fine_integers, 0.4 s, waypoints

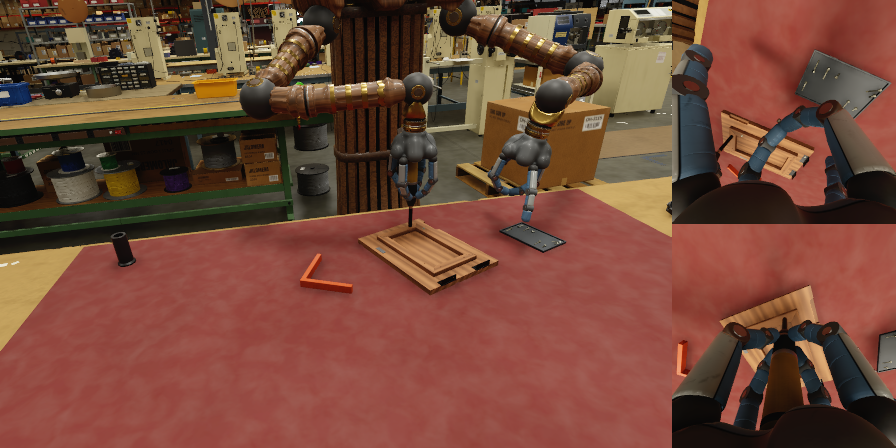R 556 -79 139, -3 -1 -100, 71 70 -3, 24, tips 0 -22 178, 24 -3 178, 3 22 178, -20 2 178. L 608 188 119, -15 -22 -96, 10 97 -23, 0, tips 0 7 162, 123 0 174, 0 -8 162, -123 0 173. Base. Camera 1594 -454 589, -89 13 -44, 17 98 -5
55608,-7860,13876,-12015,-28771,301,2430,0,-2240,17839,2374,-258,17800,322,2150,17756,-2007,239,17817,60812,18767,11930,-1746,-29792,3422,0,0,749,16196,12313,22,17355,2,-757,16191,-12332,1,17342,0,0,0

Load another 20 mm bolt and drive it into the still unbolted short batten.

55584,-7920,13216,-12043,-28786,353,917,100,462,16138,-1421,338,15107,-334,-1448,15159,1651,-367,15202,58185,15852,12032,5052,-26429,5429,0,0,569,16071,12306,21,17361,4,-369,15896,-12309,1,17371,-8,5,-5
